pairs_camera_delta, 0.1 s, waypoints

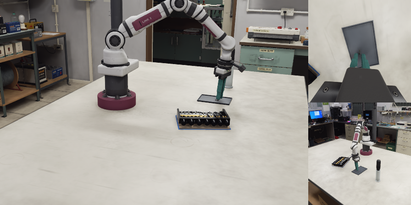R 300 -29 1624, -8 92 38, 62 -25 74, 11. Camera 532, 1 -94 -33

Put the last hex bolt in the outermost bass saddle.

position x=+0 y=+7 z=+3 rotation rx=+0.0 ry=+0.6 rz=+0.2
